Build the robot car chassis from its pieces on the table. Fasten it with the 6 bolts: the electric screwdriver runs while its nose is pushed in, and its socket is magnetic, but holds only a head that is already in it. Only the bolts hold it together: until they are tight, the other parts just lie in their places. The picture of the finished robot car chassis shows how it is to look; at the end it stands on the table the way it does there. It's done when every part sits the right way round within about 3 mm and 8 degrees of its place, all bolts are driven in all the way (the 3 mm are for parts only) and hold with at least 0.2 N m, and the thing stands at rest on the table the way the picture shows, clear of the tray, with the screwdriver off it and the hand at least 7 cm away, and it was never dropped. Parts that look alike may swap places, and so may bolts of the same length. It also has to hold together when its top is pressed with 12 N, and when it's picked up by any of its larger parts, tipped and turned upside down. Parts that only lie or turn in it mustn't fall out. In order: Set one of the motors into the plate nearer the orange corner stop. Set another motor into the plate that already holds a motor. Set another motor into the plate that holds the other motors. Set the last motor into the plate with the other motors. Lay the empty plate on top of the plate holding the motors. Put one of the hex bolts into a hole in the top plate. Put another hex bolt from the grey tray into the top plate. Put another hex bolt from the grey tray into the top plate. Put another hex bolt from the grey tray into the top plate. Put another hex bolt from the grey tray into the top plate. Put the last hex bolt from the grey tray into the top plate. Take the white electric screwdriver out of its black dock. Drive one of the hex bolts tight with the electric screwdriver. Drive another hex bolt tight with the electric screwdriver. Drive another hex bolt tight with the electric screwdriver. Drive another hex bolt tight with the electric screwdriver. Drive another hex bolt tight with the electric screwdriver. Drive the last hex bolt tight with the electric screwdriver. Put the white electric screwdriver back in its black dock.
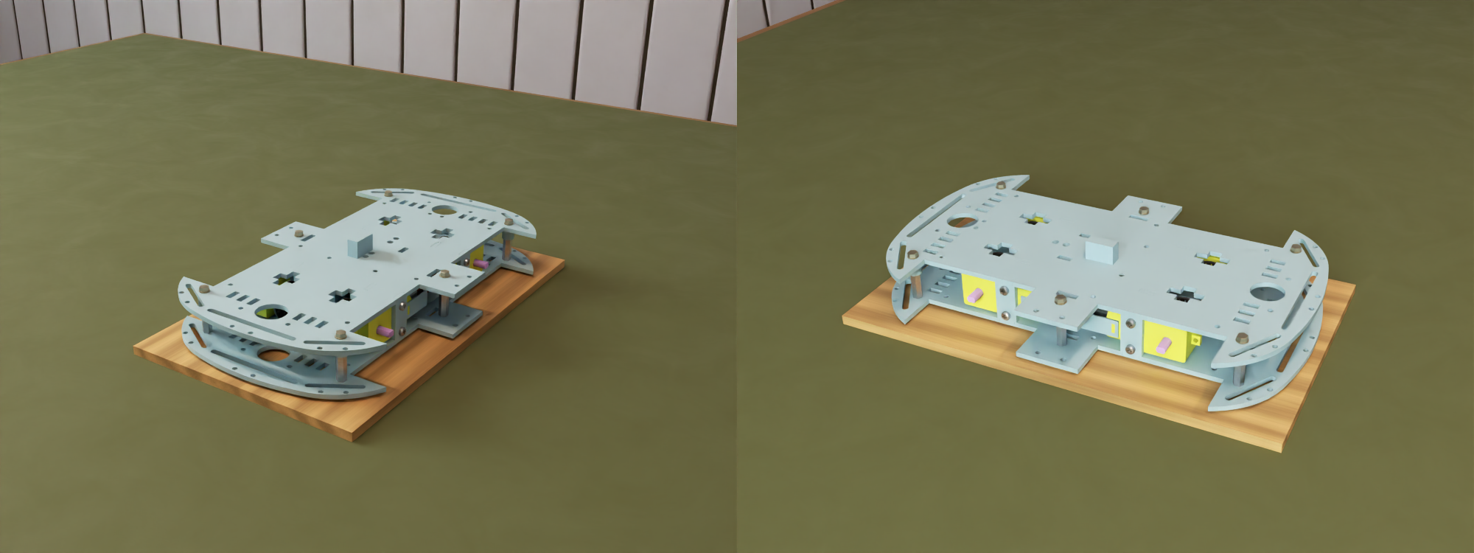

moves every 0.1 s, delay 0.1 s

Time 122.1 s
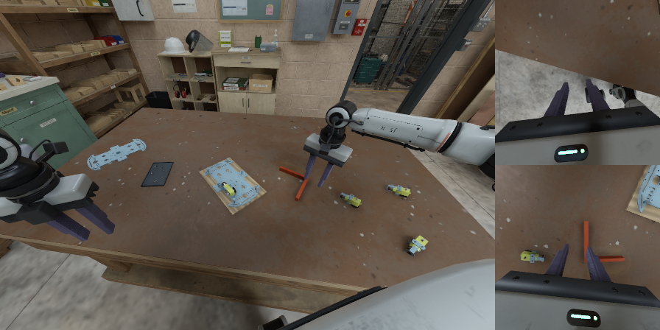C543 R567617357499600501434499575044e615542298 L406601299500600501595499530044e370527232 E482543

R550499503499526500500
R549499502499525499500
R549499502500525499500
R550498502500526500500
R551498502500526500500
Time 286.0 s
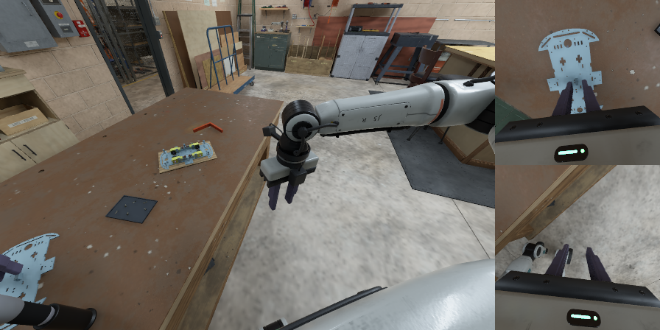C543 R523604322500600500592500539044e596523311 L339629283500600500585500552024e368556214 E482543

L500500500
hold
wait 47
L500504499500499500500
L499510498
L499515499
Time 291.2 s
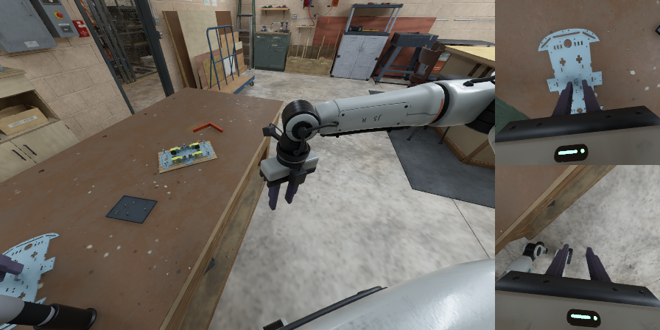C543 R523604322500600500592500539044e596523311 L339630283500600500585500553024e369556214 E482543

L499515500
L499511500
hold
hold
L501500500500500500476
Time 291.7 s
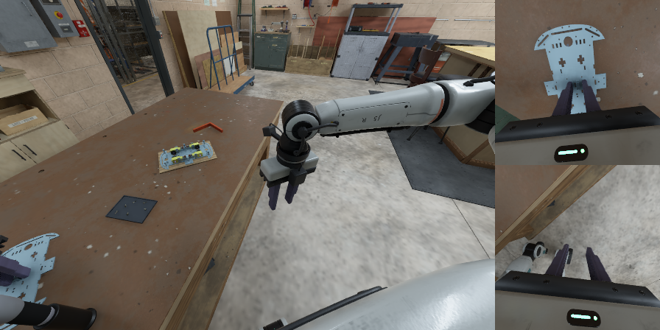C543 R523604322500600500592500539044e596523311 L339636283500600500585500553024e369558215 E482543

hold
hold
hold
hold
hold
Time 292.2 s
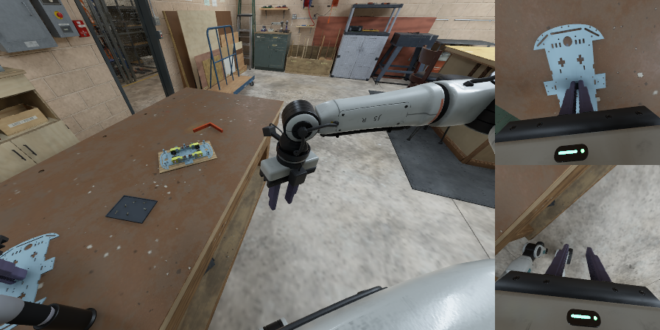C543 R523604322500600500592500539044e596523311 L339636283500600500585500553007e369558215 E482543

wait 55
L500494500
L500483499
L500472500
L500466501
L506466504
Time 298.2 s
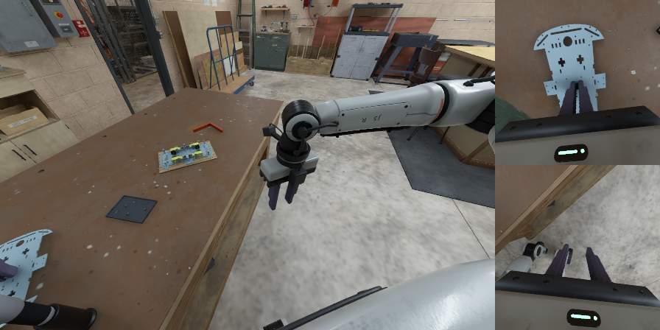C543 R523604322500600500592499539044e596523311 L339625283500600500585500553007e368555214 E482543

L515468508500500500500
L524471514
L534477520e500496513
L540482523
L541483524
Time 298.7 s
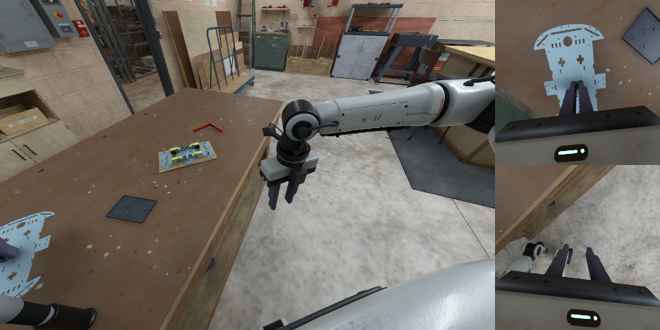C543 R523604322501600500592499539044e596523311 L354610292500600500585500553007e368552218 E482543

L541483523
L542484522
L543484522
L545485521e508499526
L547486517e506493523
